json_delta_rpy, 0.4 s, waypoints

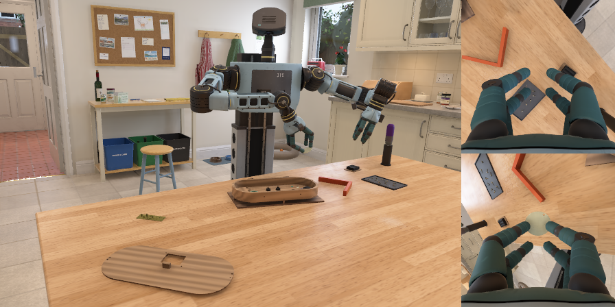R 384 46 901, 1 52 -86, -4 -86 -51, 22, tips 19 -19 130, 19 19 130, -19 16 129, -19 -16 129. L 403 291 932, -17 -30 -94, -86 50 0, 24, tips 18 20 131, 19 -20 131, -19 -20 131, -19 20 131. Base. Camera 1670 -640 1228, -93 27 -25, 27 96 2

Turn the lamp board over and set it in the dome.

{"right": {"position": {"x": 0.0, "y": -1.1, "z": 2.1}, "rotation": {"roll": -16.2, "pitch": -0.1, "yaw": -0.5}, "grip": 0.17, "thumb": {"thumb_x": 0.0, "thumb_y": 1.1, "thumb_z": -0.3}, "index": {"index_x": 0.0, "index_y": -1.8, "index_z": -0.5}, "middle": {"middle_x": 0.0, "middle_y": -0.8, "middle_z": 0.5}, "ring": {"ring_x": 0.0, "ring_y": 0.9, "ring_z": 0.5}}, "left": {"position": {"x": 0.0, "y": -0.1, "z": 0.0}, "rotation": {"roll": -0.1, "pitch": 0.1, "yaw": 0.1}, "index": {"index_x": 0.0, "index_y": -0.7, "index_z": -0.1}, "middle": {"middle_x": 0.0, "middle_y": -0.1, "middle_z": 0.0}, "ring": {"ring_x": 0.0, "ring_y": 0.0, "ring_z": -0.2}}, "base": {"forward": 0.1, "left": -0.4, "turn_left": 0.0}}
